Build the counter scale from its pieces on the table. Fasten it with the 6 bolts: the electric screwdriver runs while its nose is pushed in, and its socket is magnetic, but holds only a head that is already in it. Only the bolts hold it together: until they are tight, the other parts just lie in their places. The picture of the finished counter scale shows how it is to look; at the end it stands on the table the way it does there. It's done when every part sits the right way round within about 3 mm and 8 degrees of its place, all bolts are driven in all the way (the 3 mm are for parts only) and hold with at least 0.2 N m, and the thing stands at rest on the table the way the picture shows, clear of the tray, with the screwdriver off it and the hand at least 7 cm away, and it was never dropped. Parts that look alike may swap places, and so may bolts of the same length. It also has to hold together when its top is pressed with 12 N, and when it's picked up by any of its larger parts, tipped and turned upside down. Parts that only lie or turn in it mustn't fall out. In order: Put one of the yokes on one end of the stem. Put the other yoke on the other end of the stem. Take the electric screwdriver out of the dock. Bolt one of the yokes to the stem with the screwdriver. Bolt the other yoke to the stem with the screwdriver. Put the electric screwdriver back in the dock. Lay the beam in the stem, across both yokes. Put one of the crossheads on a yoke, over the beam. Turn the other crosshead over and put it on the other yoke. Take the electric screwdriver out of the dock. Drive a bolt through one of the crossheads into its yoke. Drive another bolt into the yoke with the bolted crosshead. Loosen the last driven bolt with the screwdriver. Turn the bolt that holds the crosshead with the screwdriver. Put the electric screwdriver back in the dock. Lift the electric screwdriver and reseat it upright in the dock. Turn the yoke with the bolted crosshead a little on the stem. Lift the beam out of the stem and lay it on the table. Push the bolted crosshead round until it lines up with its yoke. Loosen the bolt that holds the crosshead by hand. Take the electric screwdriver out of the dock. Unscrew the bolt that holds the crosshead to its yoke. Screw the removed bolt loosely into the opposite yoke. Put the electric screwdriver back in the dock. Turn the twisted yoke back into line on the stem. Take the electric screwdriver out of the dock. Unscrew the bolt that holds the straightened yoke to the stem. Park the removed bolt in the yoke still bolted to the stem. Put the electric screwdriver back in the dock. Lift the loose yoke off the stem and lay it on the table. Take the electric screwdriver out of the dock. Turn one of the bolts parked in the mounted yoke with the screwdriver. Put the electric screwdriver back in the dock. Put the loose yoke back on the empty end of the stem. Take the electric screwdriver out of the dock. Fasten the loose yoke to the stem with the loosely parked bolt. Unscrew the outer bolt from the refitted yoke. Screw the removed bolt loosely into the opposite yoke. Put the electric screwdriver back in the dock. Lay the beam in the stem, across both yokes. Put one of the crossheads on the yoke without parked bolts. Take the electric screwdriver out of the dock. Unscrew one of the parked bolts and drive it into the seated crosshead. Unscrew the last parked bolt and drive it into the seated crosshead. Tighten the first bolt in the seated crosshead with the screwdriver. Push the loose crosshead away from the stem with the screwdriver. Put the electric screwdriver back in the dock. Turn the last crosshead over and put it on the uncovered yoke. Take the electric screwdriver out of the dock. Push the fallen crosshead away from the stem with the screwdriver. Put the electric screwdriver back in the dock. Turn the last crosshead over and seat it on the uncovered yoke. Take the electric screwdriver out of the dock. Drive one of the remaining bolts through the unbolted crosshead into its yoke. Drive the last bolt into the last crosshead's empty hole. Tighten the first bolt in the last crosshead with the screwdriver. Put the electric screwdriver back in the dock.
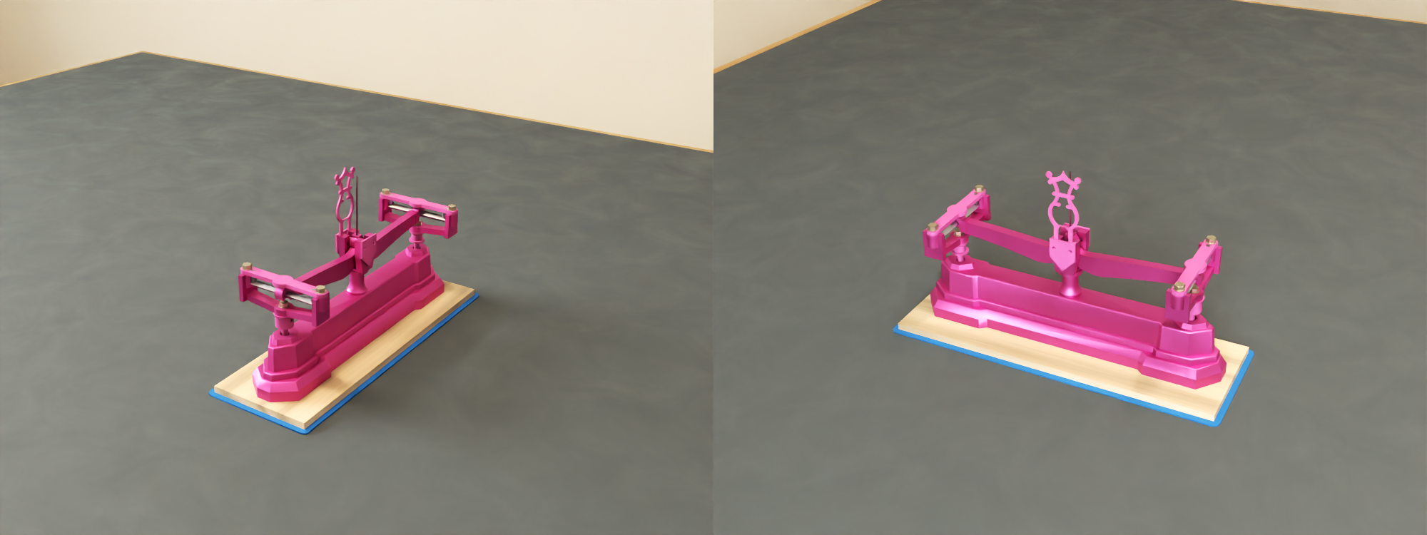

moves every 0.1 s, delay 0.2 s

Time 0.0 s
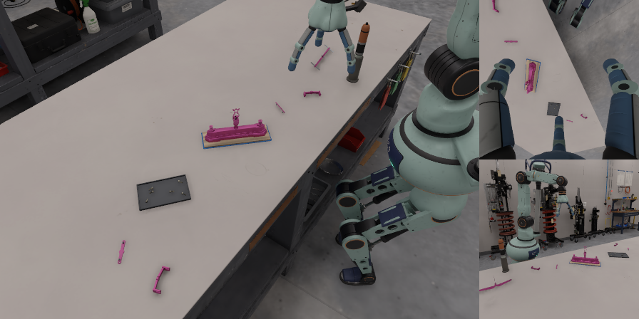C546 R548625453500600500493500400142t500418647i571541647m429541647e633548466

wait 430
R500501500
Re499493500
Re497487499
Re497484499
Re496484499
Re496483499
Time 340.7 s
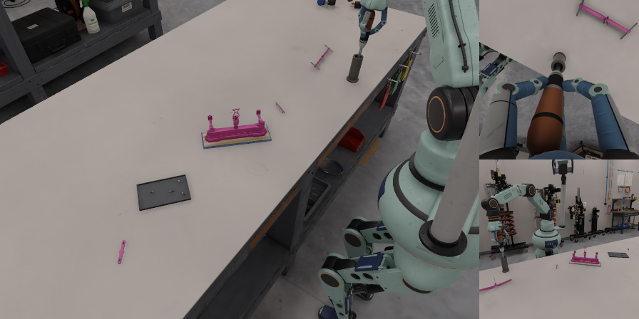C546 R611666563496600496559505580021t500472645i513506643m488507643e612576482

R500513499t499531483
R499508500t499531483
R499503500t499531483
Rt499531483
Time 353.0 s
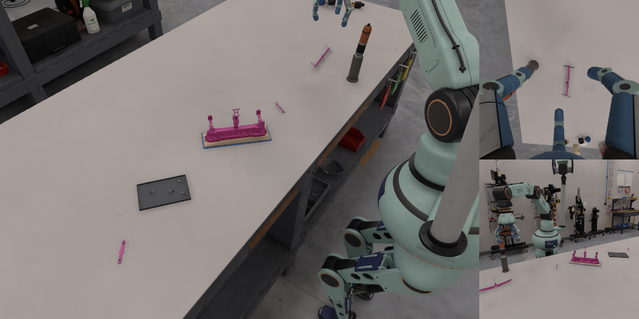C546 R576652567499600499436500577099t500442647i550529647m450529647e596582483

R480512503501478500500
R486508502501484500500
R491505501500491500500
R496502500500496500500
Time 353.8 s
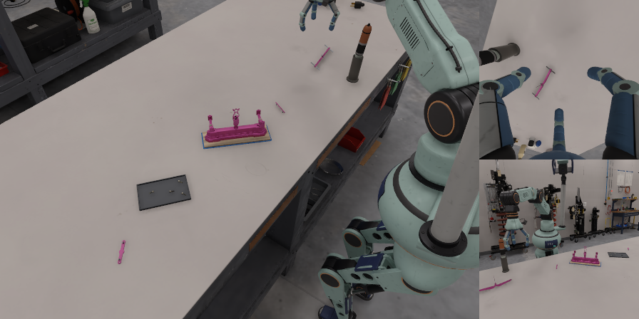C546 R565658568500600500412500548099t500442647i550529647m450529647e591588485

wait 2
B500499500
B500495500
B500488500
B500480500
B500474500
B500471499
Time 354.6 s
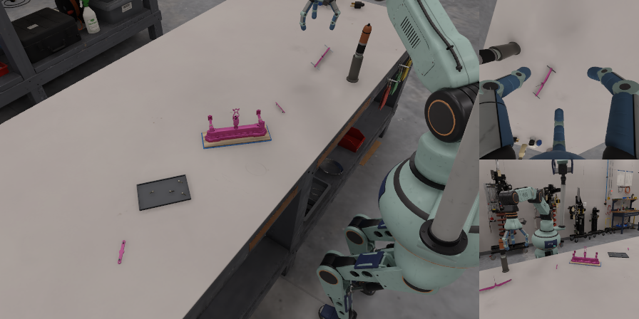C546 R567658570500600500412500548099t500442647i550529647m450529647e594588489

B500468499
R500500500 B500467499
B500469500
B500472500
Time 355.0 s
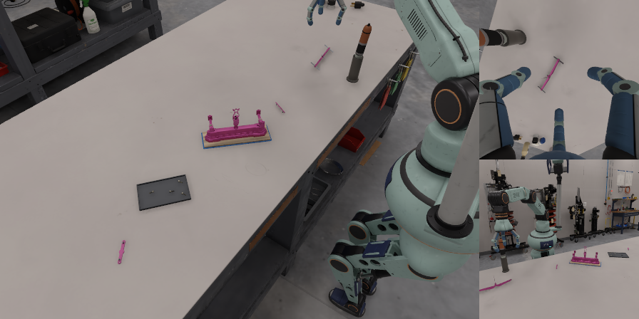C546 R576658581500600500412500548099t500442647i550529647m450529647e602588500

B500476500
B500481500
B500488500
B500495500
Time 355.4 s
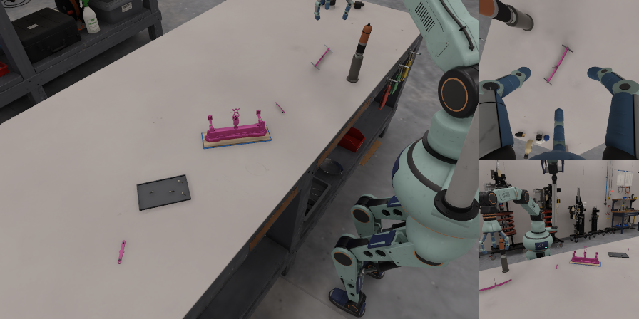C546 R583658591500600500412500548099t500442647i550529647m450529647e609588509

hold
hold
hold
hold
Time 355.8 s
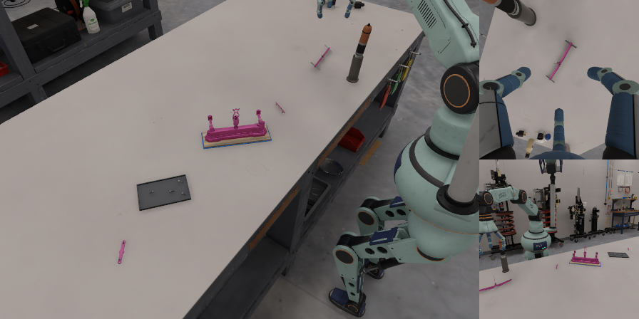C546 R584658593500600500412500548099t500442647i550529647m450529647e610589510

hold
hold
hold
hold
hold
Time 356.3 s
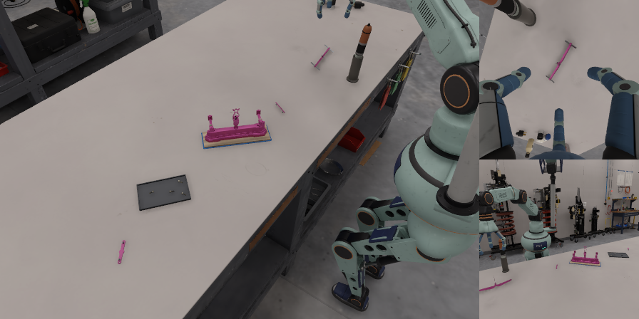C546 R584658593500600500412500548099t500442647i550529647m450529647e610588510

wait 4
R500504500
R501509500
R501518501
R502527501
R502536501
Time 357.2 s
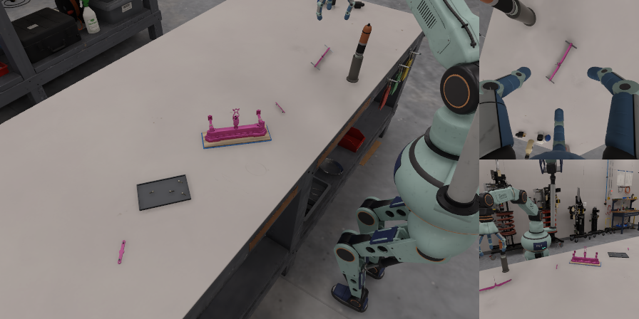C546 R584661593500600500412500548099t500442647i550529647m450529647e610589510

R501541502
R501540502
R502535502
R502526501
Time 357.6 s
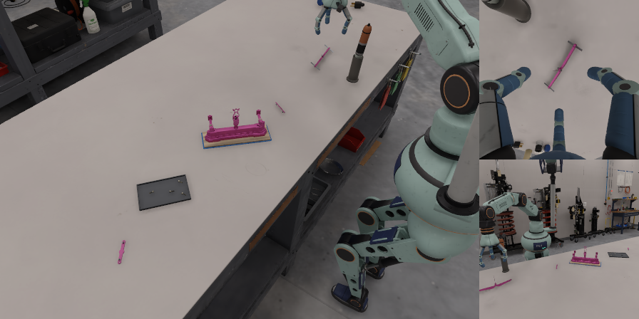C546 R585679594500600500412500548099t500442647i550529647m450529647e609595513

R501518500
R500510500
hold
hold
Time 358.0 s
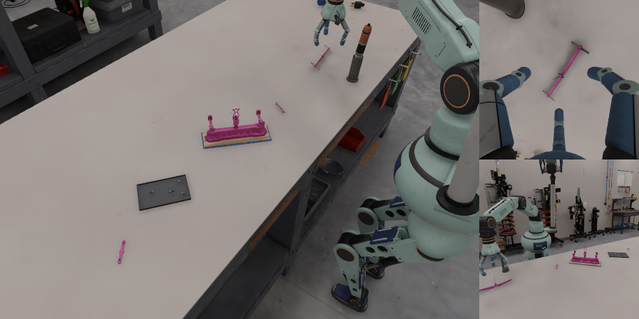C546 R586688594500600500412500548099t500442647i550529647m450529647e609599514

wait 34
Rt500502500i499499500m501499500
R499501499t500513500i489494500m511494500
R497502498
R495503498i490494500m510494500
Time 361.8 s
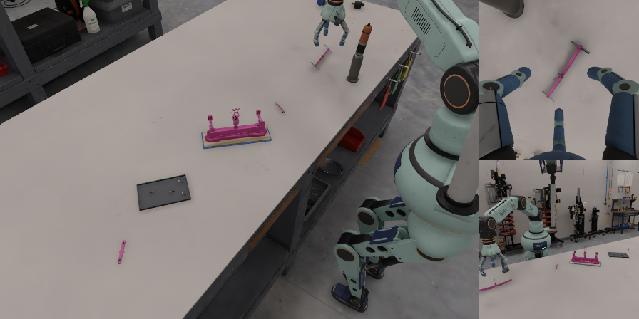C546 R585688594500600500412500548092t500447647i547527647m453527647e609599514

R494504497t500511500i490494500m510494500
R493505496t500511500i490494500m510494500
R492504496t500512500i490494500m510494500
R492504497t500512500i489494500m511494500
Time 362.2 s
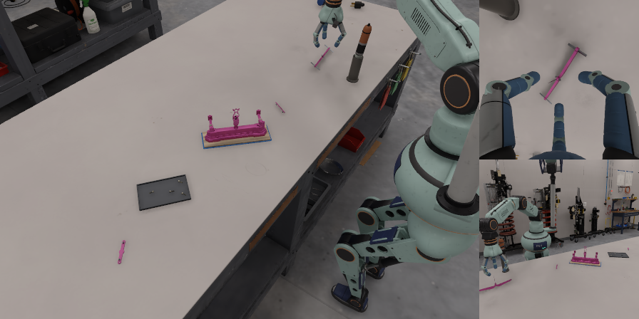C546 R583689593500600500412500548065t500460647i535520647m465520647e608599514

R492505497t500512500i489494500m511494500
R492506497t500504499i495497499m505497499
R492506497t500514494i482490492m518490492
R494509498t500524488i471483482m529483482
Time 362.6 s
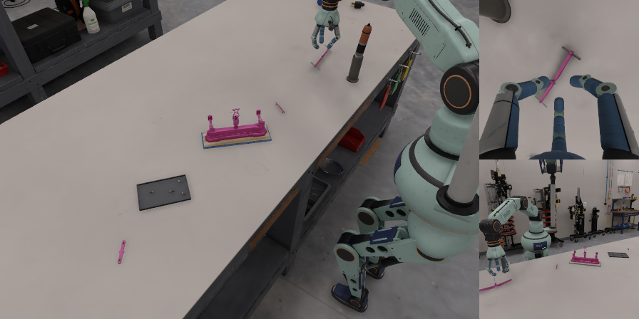C546 R579692591500600500412500548035t500475647i522513647m478513647e605600513

R497514499t500525487i471483480m529483480
R499518499t500514494i484491490m516491490
R499521499t500486508i513509509m487509509
R499522499t500486507
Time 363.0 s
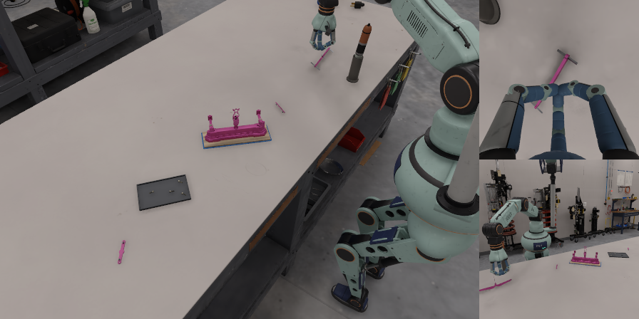C546 R578697590500600500412500548000t500492639i506502638m494502638e604603514

R500520500t500489505
R500516500t500497500
R500513500
R500511500t500499500m499501500
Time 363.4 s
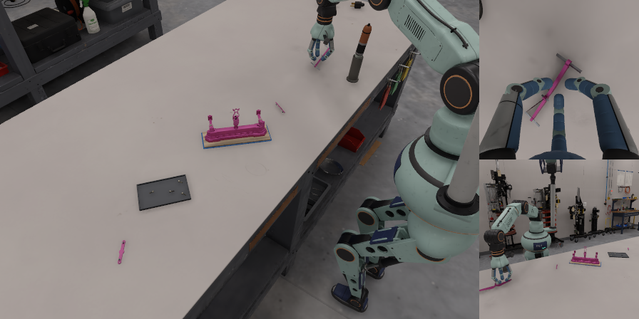C546 R577706590500600500412500548025t500479647i518510646m482510646e604608515

R500509500
R500507500
R500504500i501500500
hold
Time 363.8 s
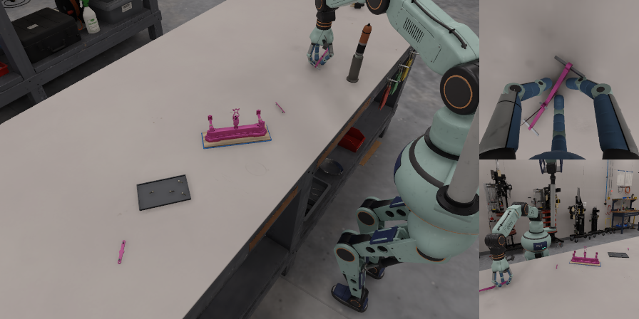C546 R577710590500600500412500548027t500478646i518511646m481511646e603611515

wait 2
Rt500499500
hold
Ri502500501
Rm500501501
Ri502501501
Rt500503499i496497498m504498498
Rt500513495i484491492m516491492
Rt500520490i475485484m525486484
R500501500t500518490i477487485m522487485
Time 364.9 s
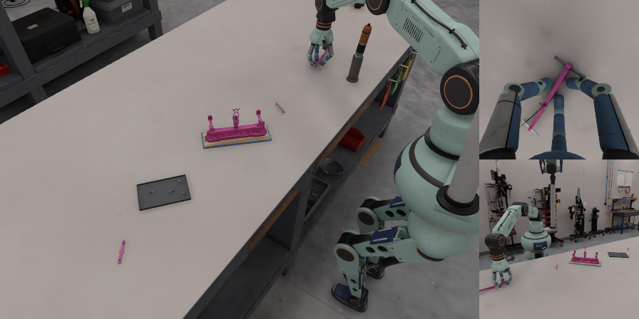C546 R577710590500600500412500548026t500478646i518510646m482510646e603611515

Rt500510496i492494496m509493495
Rt500503499i498499500m501498500
Rt500509496i492495495m508494495
Rt500512494i488493492m511492492
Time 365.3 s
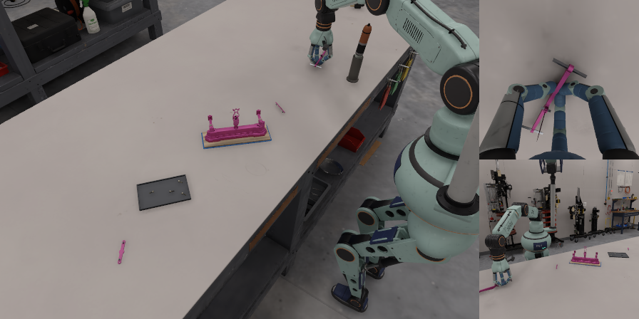C546 R577711590500600500412500548002t500487643i506504641m494505641e603611516

Rt500518489i481488485m518488485
Rt500519489i480488484m519487484
R501501500t500521486i478487480m522486480
Rt500522486i477486480m522485480
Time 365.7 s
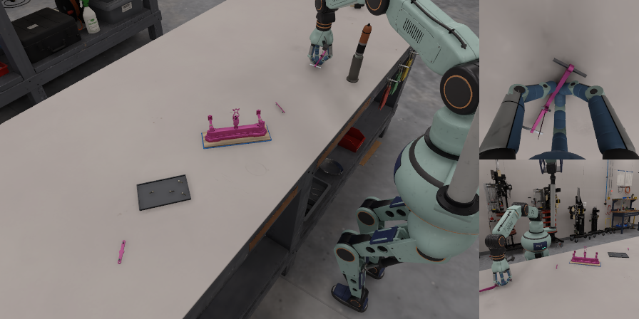C546 R577711590500600500412500548001t500488643i505504641m495505641e603611516

R500501500t500523485i476485479m524484479
R500501500
R500502500
Ri475485478
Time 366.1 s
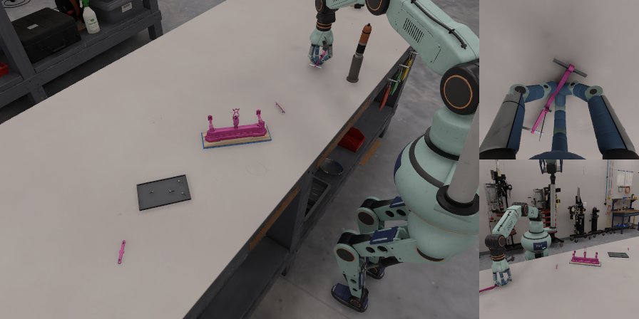C546 R578711590500600500412500548001t500488643i505504641m495505641e603611516

hold
hold
R500500500
R500498500
R500496500
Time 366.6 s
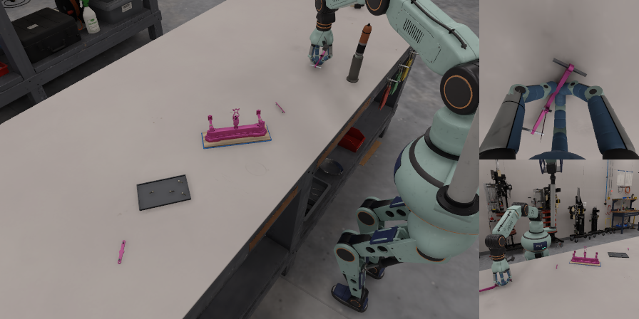C546 R578711590500600500412500548001t500488643i505504641m495505641e603611516

R500493500
R500491500m523484478
R500488500
R500486500500501500500
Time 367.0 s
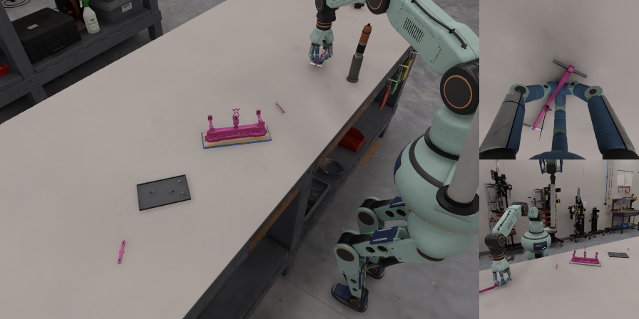C546 R578709590500600500412500548001t500488643i505504641m496505641e604609515

R500484500
R500485499500500500500
R500487499
R499491500
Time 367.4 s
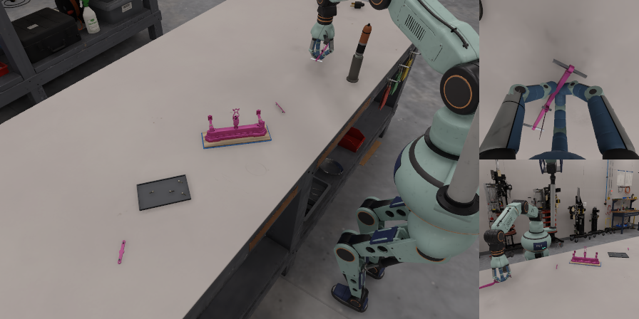C546 R578703590500600500413500549001t500488643i505504641m496505641e604605514

hold
R500499500
hold
hold
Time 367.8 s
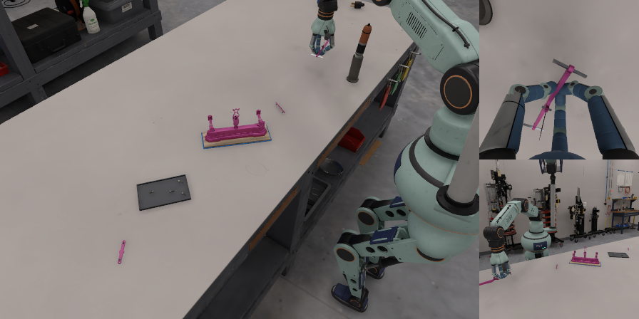C546 R577700590500600500413500549001t500488643i505504641m496505641e604604514

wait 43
R497498498500503500500
R494496495500507499500
R487493489500511499500
R480491482499514499500
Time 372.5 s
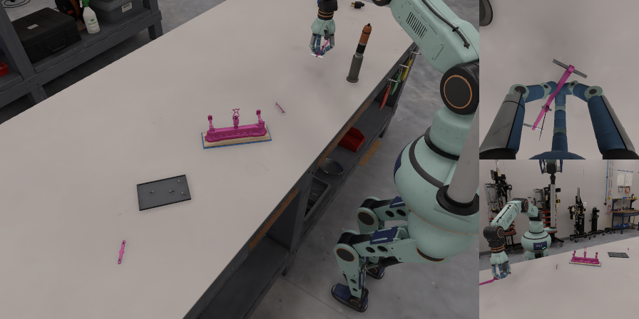C546 R577699589500600500414500552001t500488643i505504641m496505641e603603513

R474488474498516498500
R468486467497515497500
R466486463497513497500
R466488460497510497500
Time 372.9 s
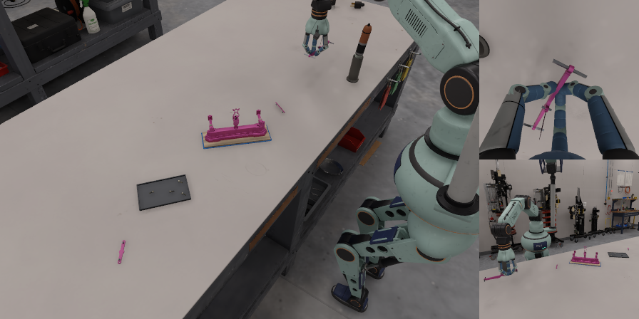C546 R569696582502600498426502567001t500488643i505504641m496505641e599598509

R467489460497507498500
R467490461498506498500
R467492461498505497500
R466493461498504497500
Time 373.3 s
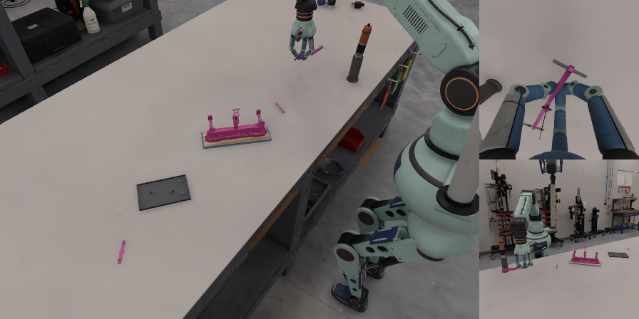C546 R554690564505600494437508577001t500488643i505504641m496505641e591589501

R466493460498503498500
R466494458498503499500
R467494458499503499500
R467493458500503499500
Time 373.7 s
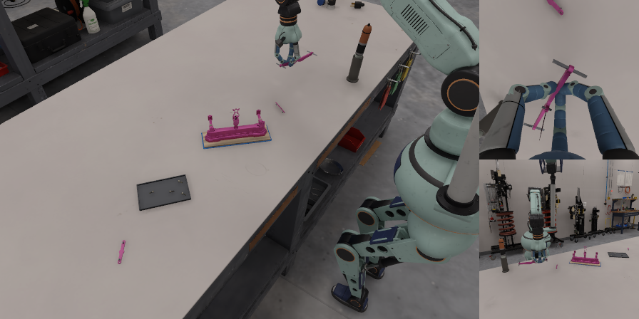C546 R538687544509599491443513581001t500488643i505504641m496505641e582584490

R467494458500502499500
R468495457500502499500
R469495457500502499500
R468495456500502499500
